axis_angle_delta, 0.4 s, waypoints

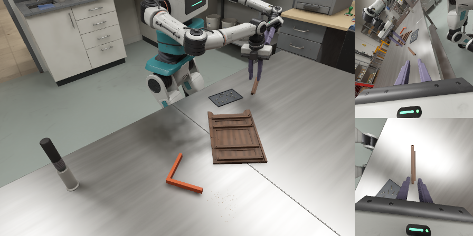R 501 -48 86, 5 11 -99, 100 4 6, 27. L 439 282 124, 10 -91 -41, -77 19 -61, 27. Base. Camera 798 -1084 703, -48 61 -64, 82 56 -8

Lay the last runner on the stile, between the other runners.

right position: -1.0 4.6 -4.0; rotation: -0.58 0.20 0.79 9.3
left position: 0.0 0.0 0.0
base: 0.0 0.0 0.0
